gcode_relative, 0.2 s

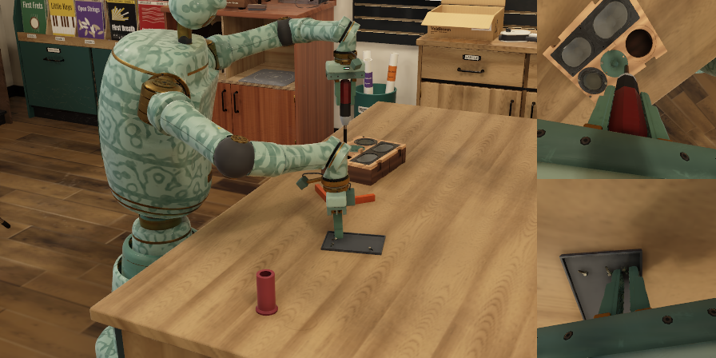R 538 -266 16, 6 1 -100, -3 100 1, 9. L 541 224 215, 0 1 -100, -98 -18 0, 31. Base. Camera 593 -1972 855, -12 92 -38, 99 12 -3

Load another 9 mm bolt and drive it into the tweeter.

T1 G91 G1 X0.0 Y0.0 Z0.0 A0.0 B0.0 C0.0 S12.1
T2 G91 G1 X-0.1 Y-0.1 Z-0.4 A0.0 B0.0 C0.0 S18.3
